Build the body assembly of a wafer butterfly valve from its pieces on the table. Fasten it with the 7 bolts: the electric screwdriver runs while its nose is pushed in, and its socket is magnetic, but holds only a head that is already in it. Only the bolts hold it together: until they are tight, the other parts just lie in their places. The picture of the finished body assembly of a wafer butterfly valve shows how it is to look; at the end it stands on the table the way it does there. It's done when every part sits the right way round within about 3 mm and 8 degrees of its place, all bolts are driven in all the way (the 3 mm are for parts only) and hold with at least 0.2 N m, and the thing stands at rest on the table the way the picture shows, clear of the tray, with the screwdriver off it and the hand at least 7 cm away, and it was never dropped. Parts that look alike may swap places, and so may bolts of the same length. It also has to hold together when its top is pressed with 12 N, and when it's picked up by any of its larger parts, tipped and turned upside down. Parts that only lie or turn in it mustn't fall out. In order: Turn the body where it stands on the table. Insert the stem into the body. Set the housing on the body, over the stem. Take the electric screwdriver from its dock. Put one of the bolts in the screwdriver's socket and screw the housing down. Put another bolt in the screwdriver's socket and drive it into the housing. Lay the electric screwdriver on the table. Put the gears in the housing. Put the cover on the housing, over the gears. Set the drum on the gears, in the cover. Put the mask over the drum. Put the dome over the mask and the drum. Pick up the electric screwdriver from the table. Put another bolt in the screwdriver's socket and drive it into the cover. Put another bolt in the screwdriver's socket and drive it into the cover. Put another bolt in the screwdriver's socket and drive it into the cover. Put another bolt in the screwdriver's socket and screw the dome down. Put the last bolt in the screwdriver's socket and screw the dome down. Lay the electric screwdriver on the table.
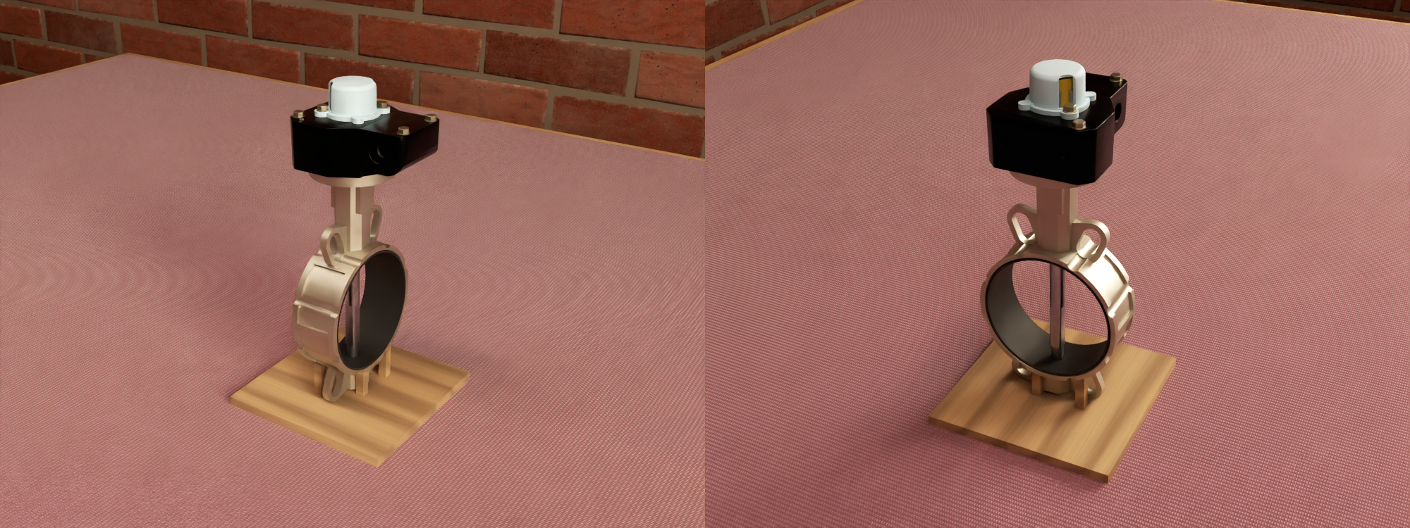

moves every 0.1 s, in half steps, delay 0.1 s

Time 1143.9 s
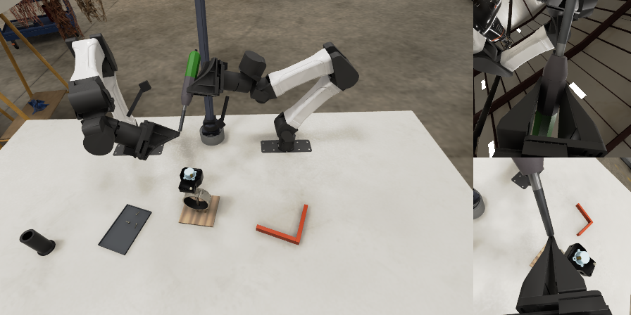C549 R460611377583556507549435441001 L464589395416458464554447435030

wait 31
R501492502499498498514
R500494500499500498513
R499498498500500500500
hold
R499500498
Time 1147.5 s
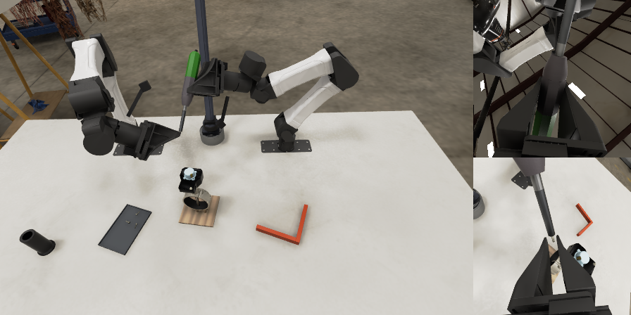C549 R459611377583556507549435441014 L464589395417458464555448435030

R488498491499500498500 L515460502497500518500
R474498480
R461500470
R454502462499500498500
R458502465
R467502473
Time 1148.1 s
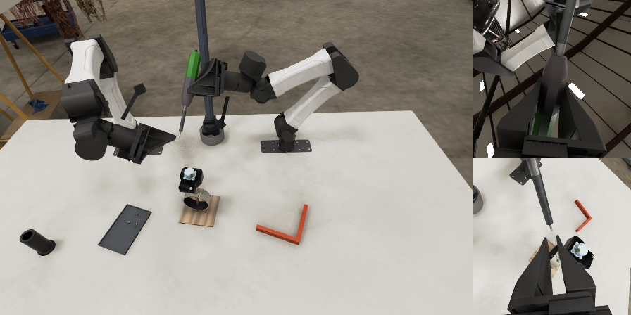C549 R455612373582556505548436440014 L464589395417458463555448435030

R477500481501494497500
R485496486
R489494490
hold
hold
